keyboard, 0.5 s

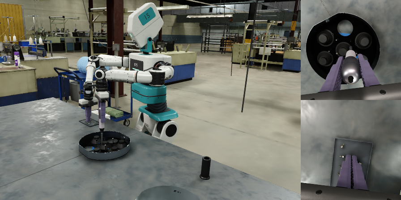R -441 633 1685, -6 100 6, 70 0 71, 2. L -262 479 1298, -2 100 -2, -42 1 91, 36. Base. Camera 1409, 1 27 96, 100 -3 0

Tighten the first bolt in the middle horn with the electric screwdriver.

R> z3 L> d1 w2 x35
